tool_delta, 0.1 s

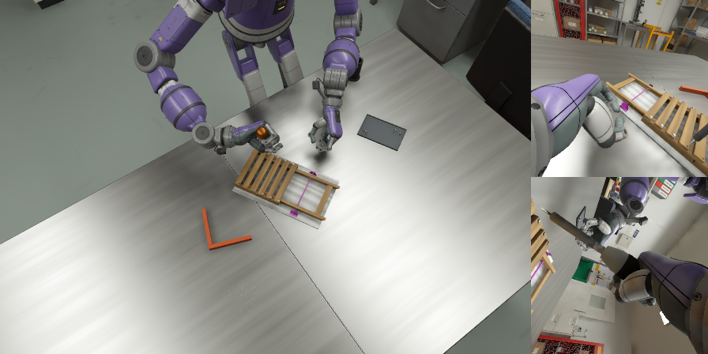R 14 915 546, 75 9 -66, 66 -21 72, 0, tips 35 64 103, 20 36 70, 5 35 69, -9 32 63. L 127 1040 637, -59 71 -38, -54 -1 84, 3, tips 17 -34 107, 18 -60 108, 7 -43 74, -10 -40 66. Base. Camera 1100, -3 89 45, 100 3 0

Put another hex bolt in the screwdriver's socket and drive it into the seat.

R503499500500501500500t498505497i502509485m500510487r498511489 L498501503500500500499t500500500i500501500m500500500r500499500
